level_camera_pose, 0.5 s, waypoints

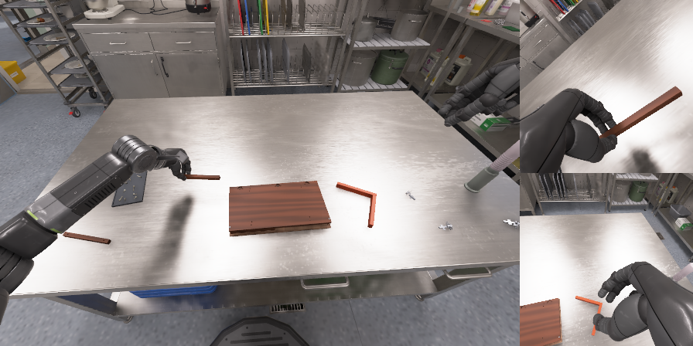R 351 216 339, -44 89 9, 48 15 86, 24, tips 15 27 124, 24 66 126, 6 66 125, -10 40 66, -21 39 60. L -250 531 471, 8 100 1, -11 2 -99, 6, tips 16 -36 124, 24 -57 125, 6 -57 125, -10 -43 56, -22 -42 51. Base. Camera 604, 0 74 67, 100 0 0
R588554335456589509548515586024t500500500i500500500m500500500r500500500l500500500 L437633368508600501489502401006t500500500i500500500m500500500r500500500l500500500 B500500500

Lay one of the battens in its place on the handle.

R593558332439577521565533568024t500501500i500501500m500501500 L443630363523597497499497400000t501486495i498507497m500506497
